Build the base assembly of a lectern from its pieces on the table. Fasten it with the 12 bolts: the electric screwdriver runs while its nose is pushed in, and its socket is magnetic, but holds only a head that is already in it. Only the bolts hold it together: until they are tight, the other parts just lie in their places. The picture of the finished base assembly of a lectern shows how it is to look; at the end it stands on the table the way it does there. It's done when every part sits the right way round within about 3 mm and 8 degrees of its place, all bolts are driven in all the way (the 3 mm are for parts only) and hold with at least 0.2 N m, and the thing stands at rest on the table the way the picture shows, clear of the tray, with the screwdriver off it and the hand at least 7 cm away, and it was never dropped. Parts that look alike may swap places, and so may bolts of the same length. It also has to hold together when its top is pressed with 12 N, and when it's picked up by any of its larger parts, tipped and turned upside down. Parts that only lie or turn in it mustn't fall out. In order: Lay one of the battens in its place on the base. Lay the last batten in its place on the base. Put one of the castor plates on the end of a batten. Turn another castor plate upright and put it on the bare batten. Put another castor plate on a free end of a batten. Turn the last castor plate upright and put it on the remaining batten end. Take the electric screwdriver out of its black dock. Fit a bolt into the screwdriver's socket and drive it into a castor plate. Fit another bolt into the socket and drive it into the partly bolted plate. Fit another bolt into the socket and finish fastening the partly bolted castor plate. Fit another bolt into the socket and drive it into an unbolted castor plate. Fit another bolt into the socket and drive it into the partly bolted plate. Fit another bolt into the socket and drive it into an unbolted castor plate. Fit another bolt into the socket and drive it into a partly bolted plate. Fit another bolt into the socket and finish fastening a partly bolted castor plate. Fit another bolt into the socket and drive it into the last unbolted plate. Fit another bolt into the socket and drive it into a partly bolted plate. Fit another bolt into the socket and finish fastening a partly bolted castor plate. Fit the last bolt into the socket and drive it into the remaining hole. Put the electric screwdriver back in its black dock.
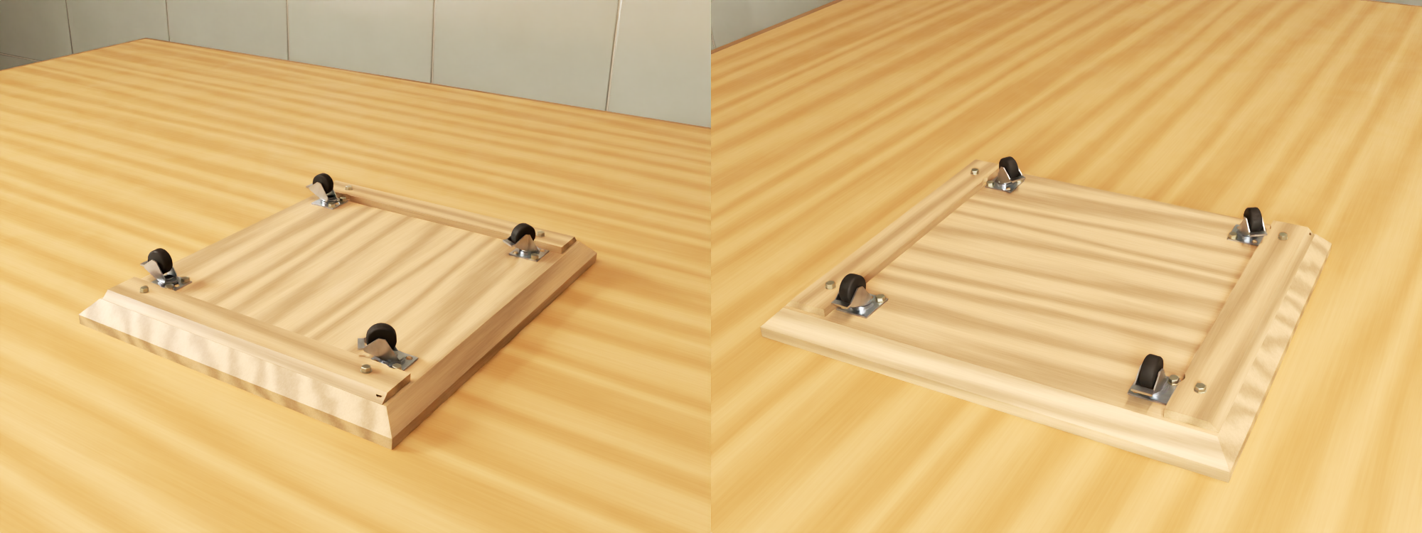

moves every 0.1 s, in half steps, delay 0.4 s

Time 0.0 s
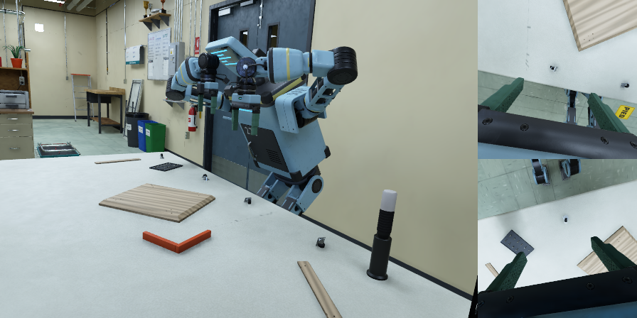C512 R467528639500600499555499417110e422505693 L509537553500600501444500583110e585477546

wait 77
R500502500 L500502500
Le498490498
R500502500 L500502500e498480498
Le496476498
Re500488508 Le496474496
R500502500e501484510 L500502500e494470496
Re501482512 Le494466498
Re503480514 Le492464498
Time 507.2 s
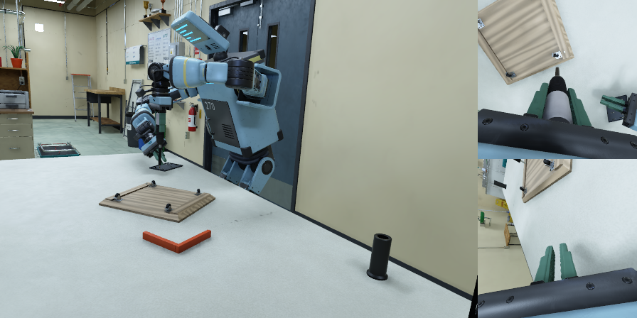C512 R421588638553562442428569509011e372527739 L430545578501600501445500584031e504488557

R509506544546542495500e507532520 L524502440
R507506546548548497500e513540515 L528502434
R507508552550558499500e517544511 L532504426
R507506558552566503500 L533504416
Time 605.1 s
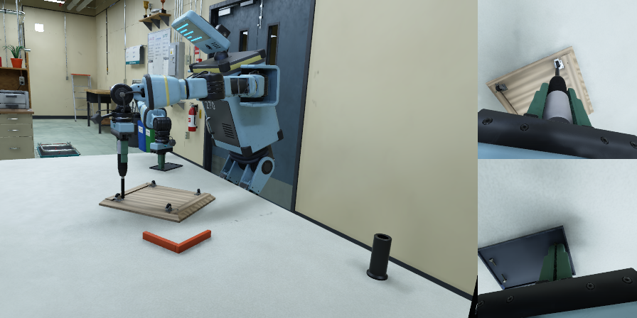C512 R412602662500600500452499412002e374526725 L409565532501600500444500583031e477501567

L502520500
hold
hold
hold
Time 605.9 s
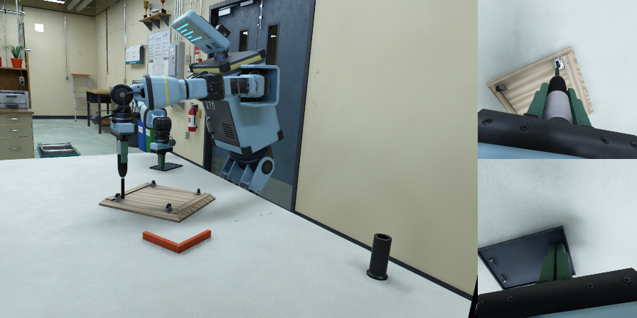C512 R412602662500600499452499412002e374526725 L409565532501600501444500583031e476501568

hold
hold
L502520500
hold
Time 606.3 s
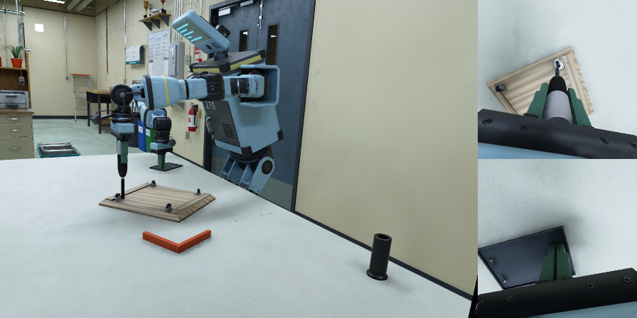C512 R412602662500600499452499412002e374526725 L409565532501600501444500583031e476501568

hold
hold
hold
L502520500
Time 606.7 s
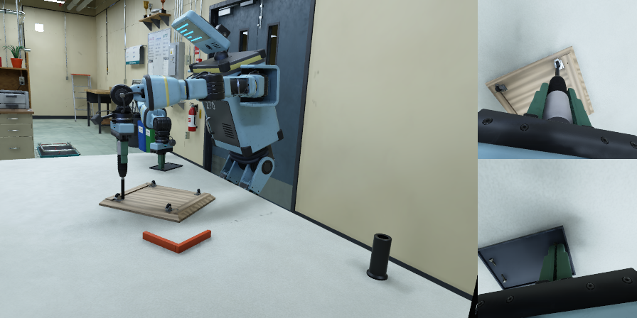C512 R412602662500600499452499412002e374526725 L409565532501600501444500583031e476501568

hold
hold
hold
hold
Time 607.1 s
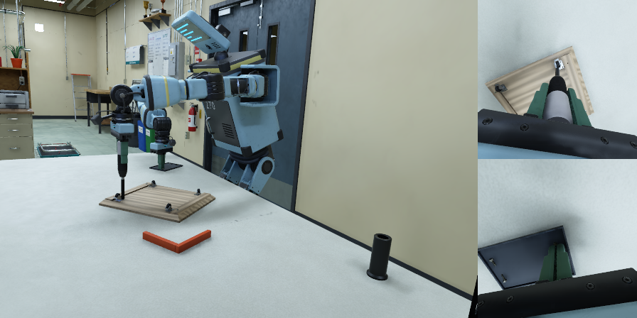C512 R412602662500600499452499412002e374526725 L409565532501600501444500583031e476501568

hold
hold
hold
hold
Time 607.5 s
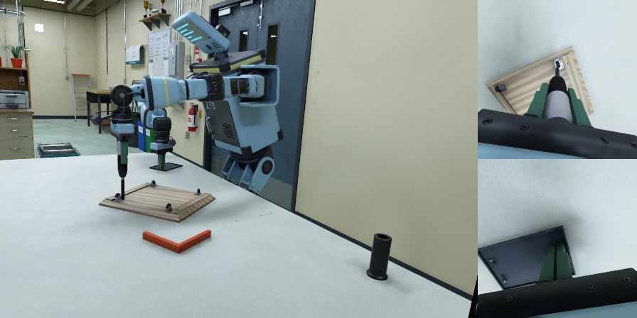C512 R412602662500600499452499412002e374526725 L409566532501600501444500583031e476501568

hold
hold
hold
hold
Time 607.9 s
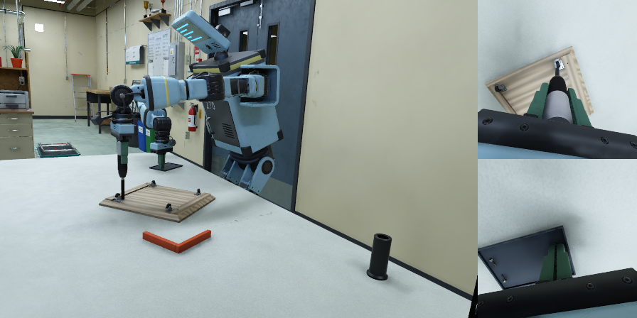C512 R412602662500600499452499412002e374526725 L409566532501600501444500583031e477501567

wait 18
R500502500 L502516500
R500496500 L502508500
R500488496498502496500 L502496500
R501478484493504490500 L502476500
R504474470487504481500 L502462506
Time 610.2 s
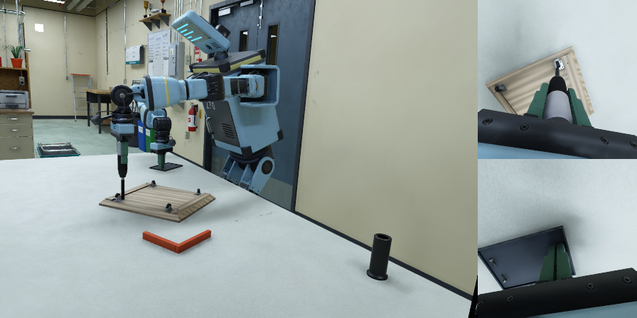C512 R412602662500600499452499412002e374526725 L409566532501600501444500583031e477501567

R507472453480508467500 L503442514e515464489
R510474439471510454500 L502446530
R512478425465512444500 L503456546
R509478413458516440500 L502462564
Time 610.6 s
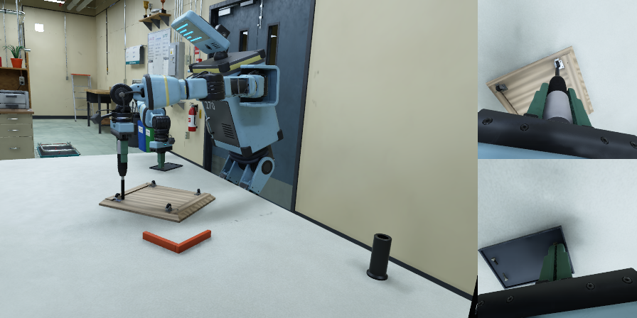C512 R412599659505600496450499413002e373525727 L409563532501600501444500583031e478499566

R511482411454516441500 L505476584500500500500
R509478411452516443500 L506480598
R503476412451516443500 L506478604e518480495
R499478416451516447500 L508480604
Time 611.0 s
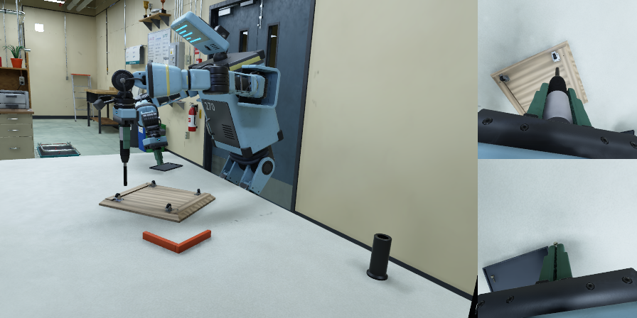C512 R415593645538589474443500418002e374532733 L409552540501600501444500583031e484493563

R500480426455514453500 L506482604
R503482442464512462500 L506486604
R502486460474510473500 L506480604e488484507
R503492478485506485500 L506480604
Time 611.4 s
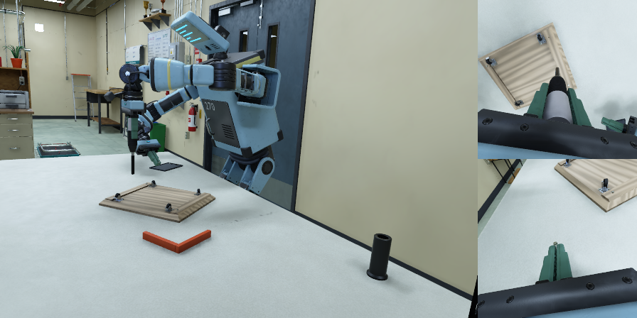C512 R416588626564551443434499425002e385549732 L411547561501600500444501583031e488489562

R504496492494502492500 L504482604
L504484602
L504486598e469482520
R500502500 L503488586
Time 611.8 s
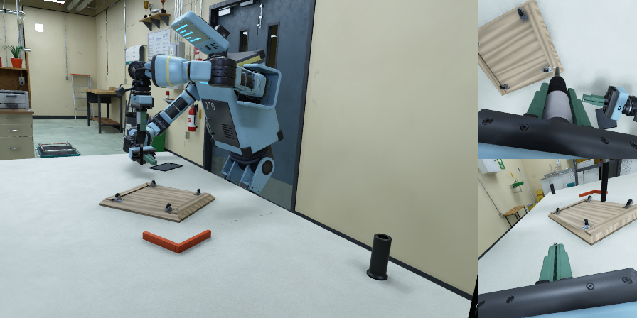C512 R416584614568519429428500431002e395559727 L412543583501600500444501583031e486486563

L504494568
L505502548
L504504526
L501506510
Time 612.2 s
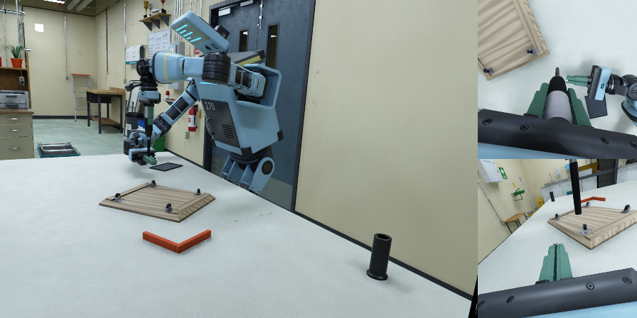C512 R416584614568516429428500431002e396558727 L413540605501600500444501583031e479483567

hold
L500500500
hold
hold
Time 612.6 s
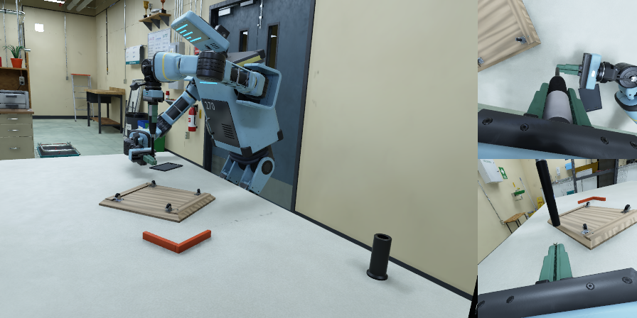C512 R416584614568516429428500431002e396559727 L414540614501600500444500583031e476483569

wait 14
L502502502
L506508504
L508514504
L506520504
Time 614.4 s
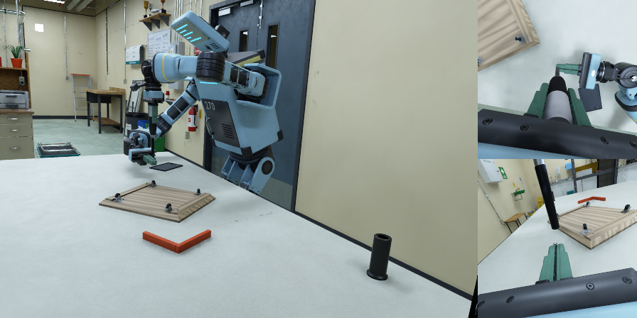C512 R416584614568516429428500431002e396559727 L414541614501600500444500583031e476483569

L504520502
L502518502
L500514500
L500510498
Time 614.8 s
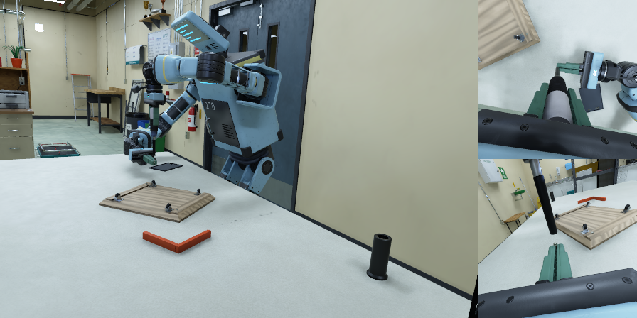C512 R416584614568516429428500431002e396559727 L415544614501600500444501583031e476485568

L500504496
L504502498
L506502500
R500496500 L502502506
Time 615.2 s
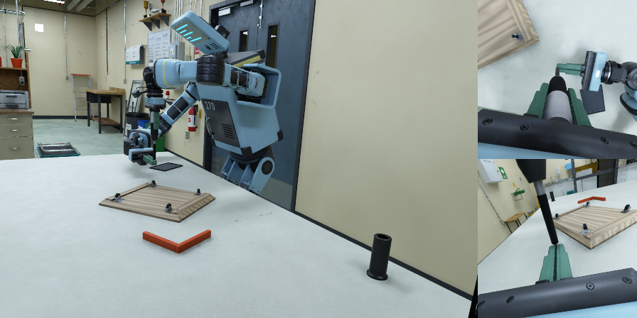C512 R416584614568517429428500431002e396559727 L415547614501600500444500583031e476487568

L498502506
L494502502
L496504496
L502504496
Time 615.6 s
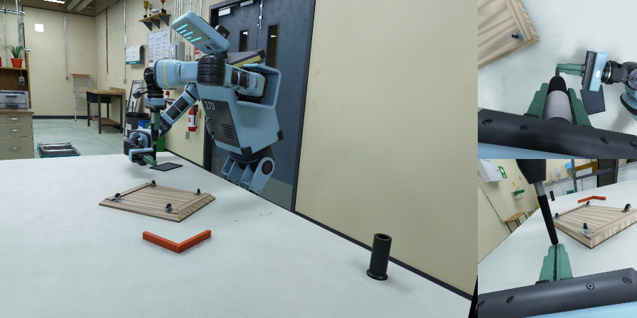C512 R416585614568517429428500431002e396558727 L416548615501600500444500583031e477487568

L504504498500500502500
Le502494500
L502508502
L500514502
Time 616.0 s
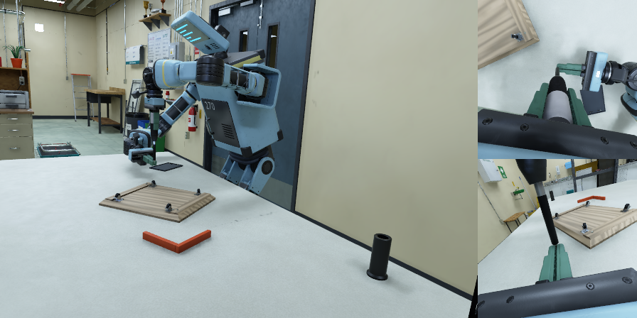C512 R416585614568517429428500431002e396558727 L415548614501600501444500583031e476487568

R500498500496500496500 L500518500
R500494500492500492500
R502494500487500489500 L502508500
R502494500485500489500
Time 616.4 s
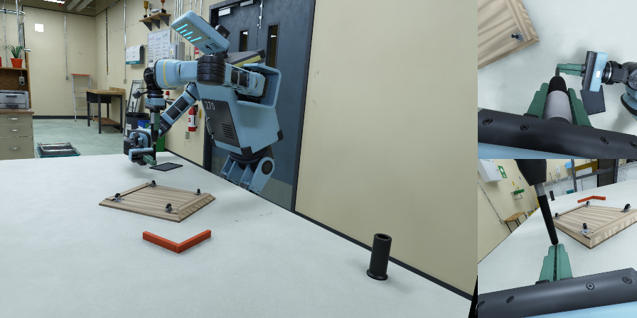C512 R416585614568517429428500431001e396558727 L415548615501600500444500583031e476487568

R502494498487500489500 L502506500
L500500500
L500498500
hold
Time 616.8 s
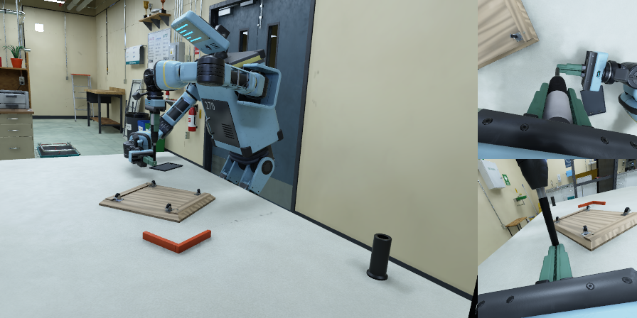C512 R416585614569508428427499431002e399561725 L415549614501600500444500583031e476487568

hold
hold
hold
hold
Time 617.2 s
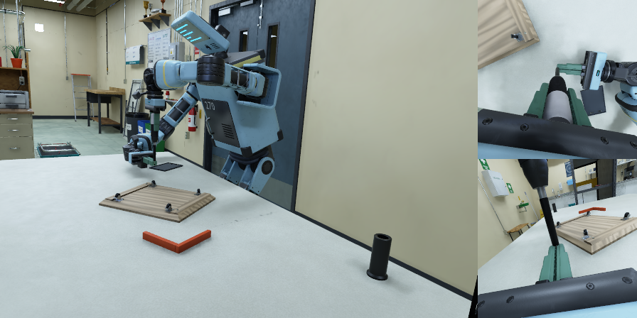C512 R416584614569504428427500431002e401562725 L415548614501600500444500583031e476487568

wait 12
R500498500500500500514
R500498500500500500510
hold
hold
hold
L502498502
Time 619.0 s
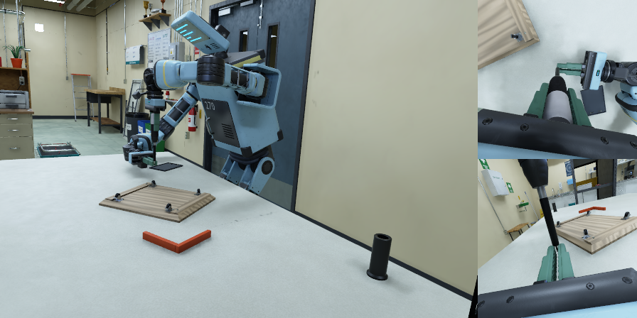C512 R416584614569504428428500431015e400562725 L415549614500600499444501583031e476487568

L502492502
L502480502
L500468502
R500502502 L500470500
L500478500
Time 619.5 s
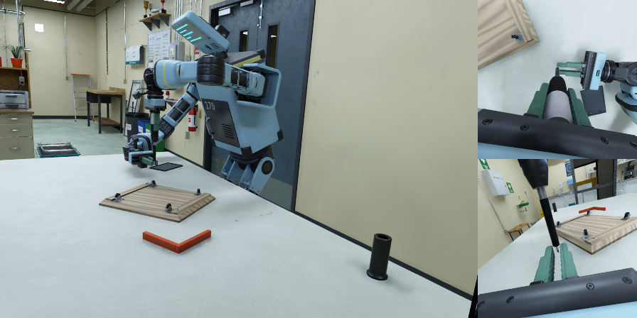C512 R416584613569504428428500431012e400562725 L416548614501600500444500583031e476486568

L500486500
hold
hold
hold
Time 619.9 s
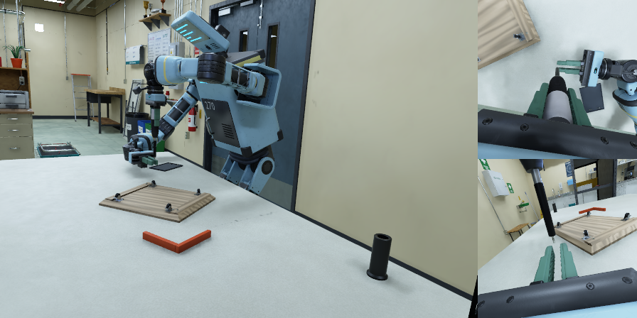C512 R416584614569504428428500431012e400562725 L416543615501600500444500583031e477484568

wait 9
L500498492
L497500480
L494502460
L490504440
L489506421e527504484
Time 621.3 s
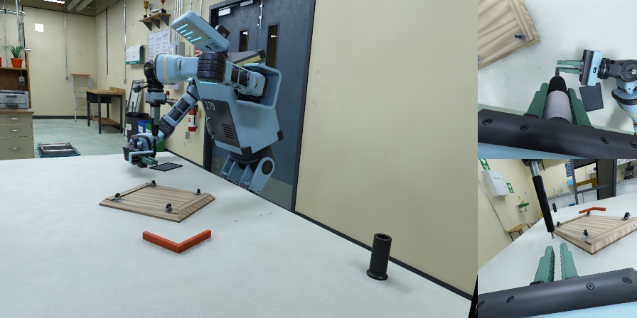C512 R416584614569504428427500431012e400562725 L416542615501600500445500583031e477484568

L486508405
L486508397
L488510397
L488508397
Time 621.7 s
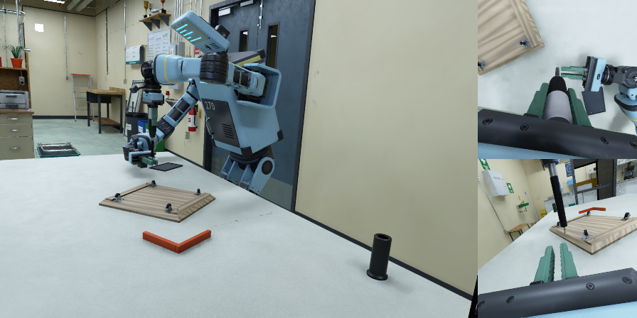C512 R416584614569504428427500431012e400562725 L414543604501600500445500583031e482485565

L486508399e506506496
L484512399
L484512399
L484510399
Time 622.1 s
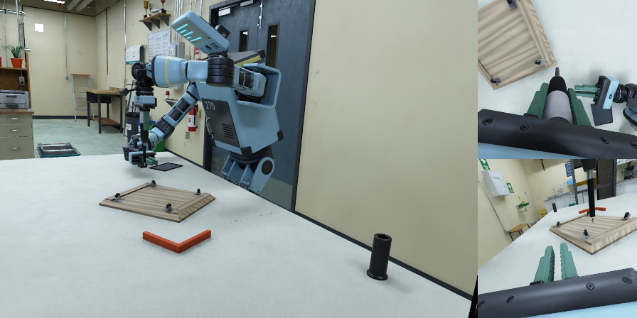C512 R416584614569504428427500431012e400562725 L411545582501600501445500583031e486488563

L486510401
L488512407
L489512411
L490512428
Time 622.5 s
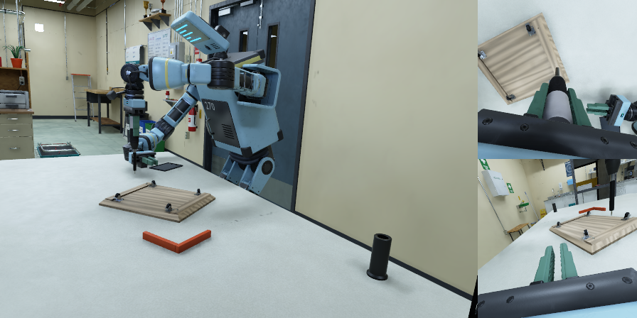C512 R416584614569504428427500431012e400562725 L408548560501600501444500583031e484491563

L489514451
L490514471
L495512488
L498506498
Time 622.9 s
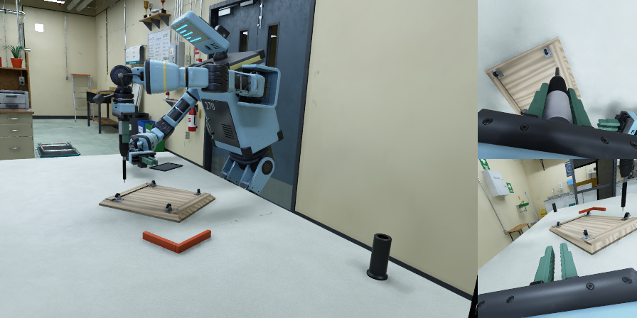C512 R416584614569504428427500431012e400562725 L406551539501600501444499583031e477494567

hold
hold
hold
L500498500
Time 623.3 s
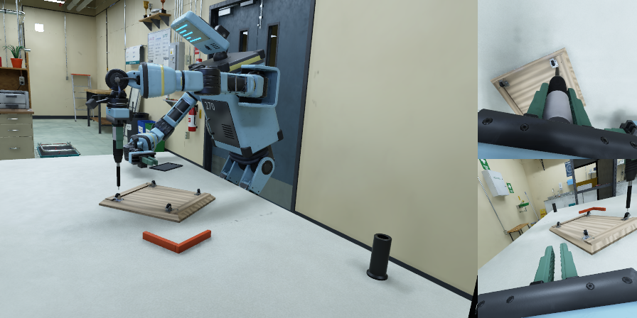C512 R416584614569504428427500431012e400562725 L405554534501600501445500583031e473496569

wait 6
L500500502
L502504502
L504512500
L504520500e502504500
L502524500
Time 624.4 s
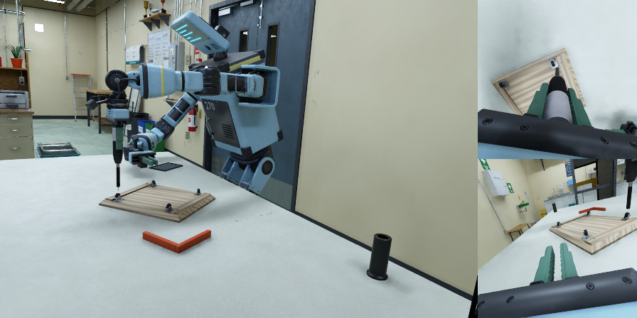C512 R416584614569504428427500431012e400562725 L405554534501600501445500583031e473496569

L500522500
L500522500
L498512500
L500506502
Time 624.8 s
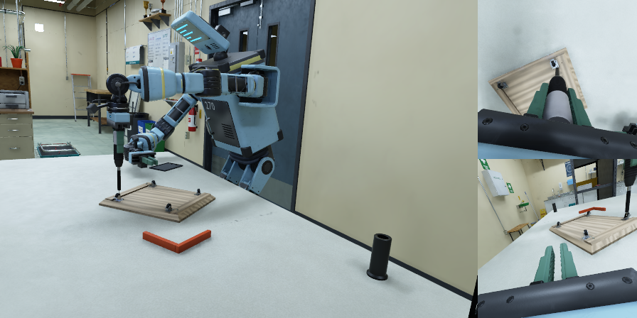C512 R416584614569504428428500431012e400561725 L405558534500600501444500583031e474498569

L500504502
L500504500
hold
hold
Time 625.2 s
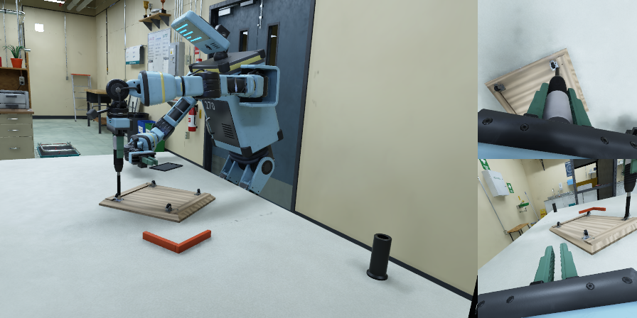C512 R416584614569504428428500431012e400561725 L405562534501600500445500583031e473499569

hold
hold
hold
hold
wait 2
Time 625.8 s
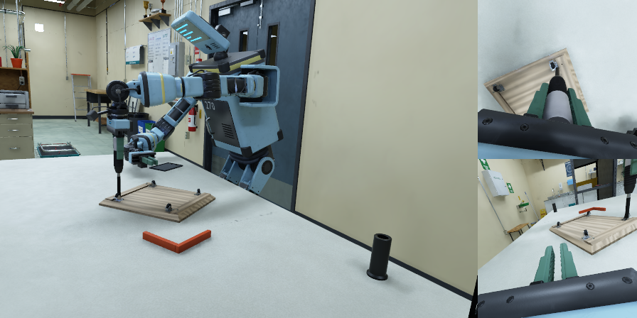C512 R416584614569504428427500431012e400561725 L405562534501600501445500583031e473500569

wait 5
L500500500
L500506500
L500510500
L500512500
L500514500
L500518498
L500518498
L500516498
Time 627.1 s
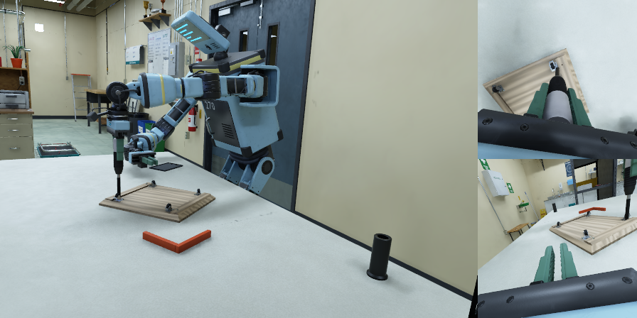C512 R416584614569504428427500431012e400561725 L405563534500600501444500583031e473501570

L500518500
hold
hold
L500518498
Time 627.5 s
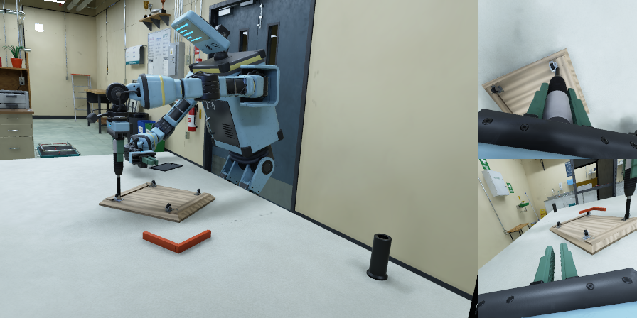C512 R416584614569504428427500431012e401561725 L405564534501600501445500583031e472501570

hold
L500518500
hold
hold
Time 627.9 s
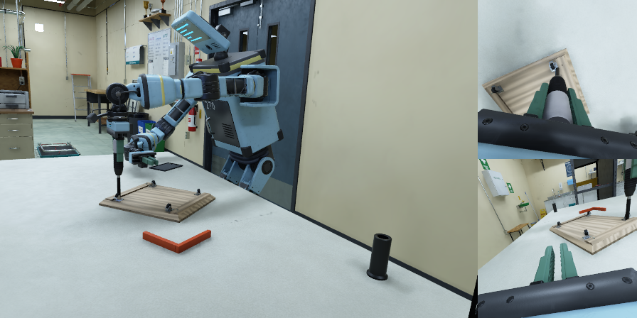C512 R416584614569504428427500431012e401561725 L405564534501600500445500583031e472501570

L502518500
hold
hold
L500518498
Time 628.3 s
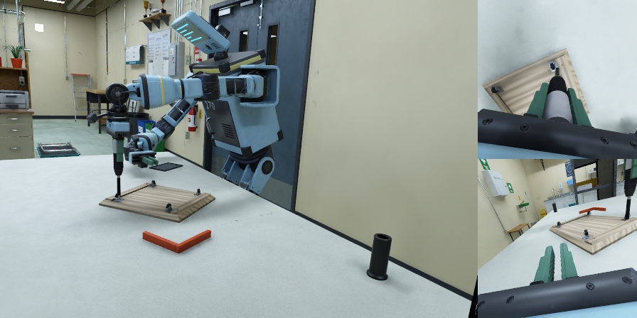C512 R416584614569504428427500431012e401561725 L405565534501600500445500583031e472501570

hold
L500518500
hold
L502520498
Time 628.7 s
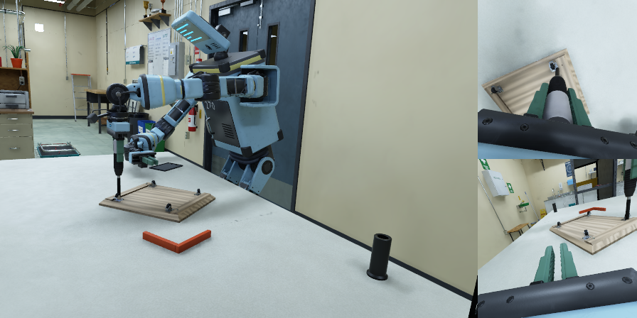C512 R416584614569504428427500431012e401561725 L405565534500600500444500583031e472501570

hold
L500520498
hold
hold
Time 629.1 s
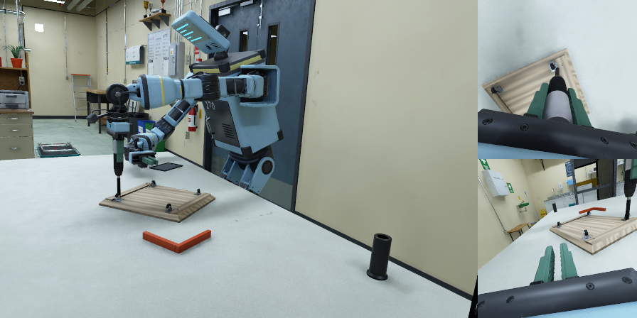C512 R416584614569504428427500431012e400561725 L405565534501600500445500583031e472502570

hold
hold
L502520500
hold
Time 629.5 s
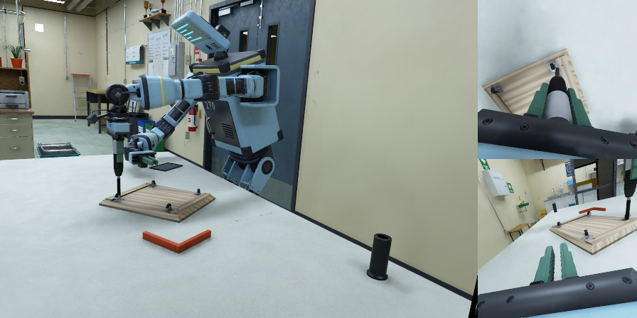C512 R416584614569504428427500431012e401561725 L405565534501600501444500583031e472502571

hold
hold
hold
L502520498
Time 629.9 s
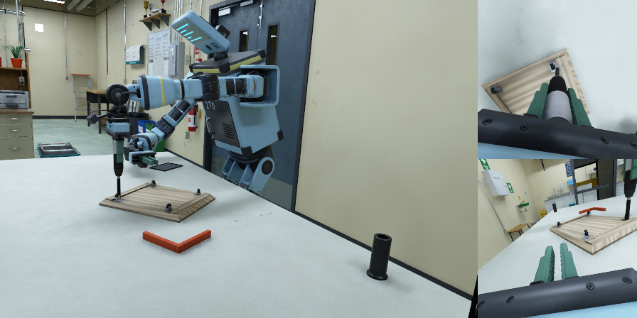C512 R416584614569504428427500431012e400561725 L405565534500600500445500583031e472502570

hold
hold
hold
hold
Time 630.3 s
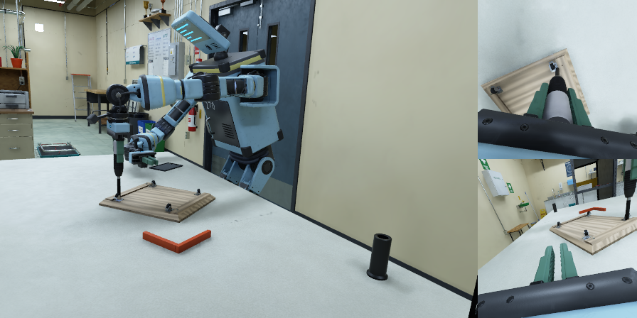C512 R416584614569504428427500431012e400561725 L405565534500600500445500583031e472502570

hold
hold
hold
hold
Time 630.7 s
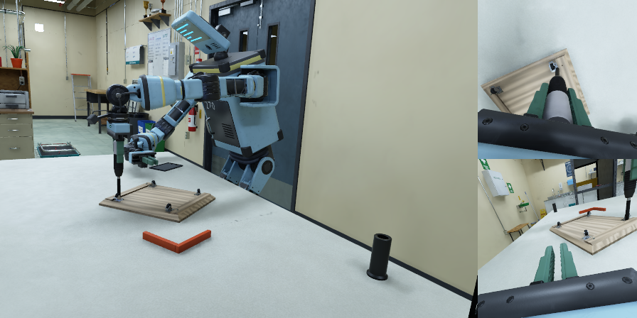C512 R416584614569504428427500431012e400561725 L405565534500600501445500583031e472502570

hold
hold
hold
hold
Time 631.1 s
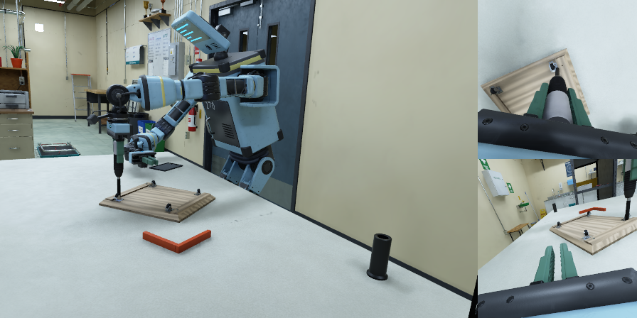C512 R416584614569504428427500431012e400561725 L405566534500600501445500583031e472502570

hold
hold
hold
hold
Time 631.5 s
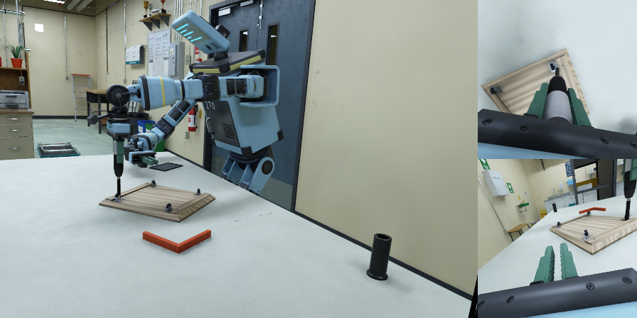C512 R416584614569504428427500431012e400561725 L405566534500600500445500583031e472502570

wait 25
R500502502502498502488 L502514498
R501504512506498506500 L500508498
R502506528511496511500 L500494498
R503506550519494521500 L500476500
R504508570528490528500 L502460500
R503508588534488536500 L502444500
